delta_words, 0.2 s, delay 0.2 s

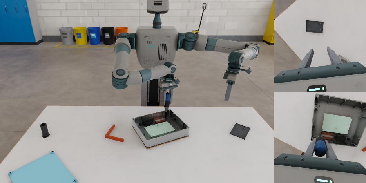R 205 736 1255, -1 100 0, -92 -1 -38, 37. L 574 638 1158, 0 100 0, -43 0 -90, 60. Base. Camera 896, 0 46 89, 100 1 0

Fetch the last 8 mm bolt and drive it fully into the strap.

R left 1 down 5 away 1 tipaway 0 close 37 L right 0 B500500500
